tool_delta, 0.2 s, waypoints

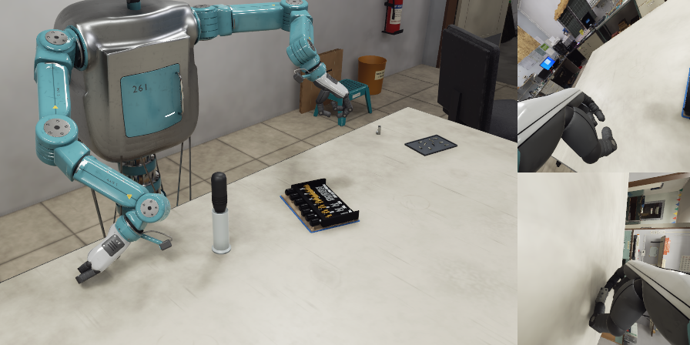R -394 819 1021, -63 71 31, -43 0 -90, 14, tips 17 27 106, 17 67 107, 6 45 63. L 225 661 1548, 0 100 0, -99 0 14, 7, tips 18 -32 106, 18 -63 108, 7 -44 74. Base. Camera 823, 0 48 88, 100 0 0

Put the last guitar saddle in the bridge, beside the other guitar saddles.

R500501502500501500508t499493500i499508500m500499502 L500501500500500499499t500501501i500500500m500500500 B500500500
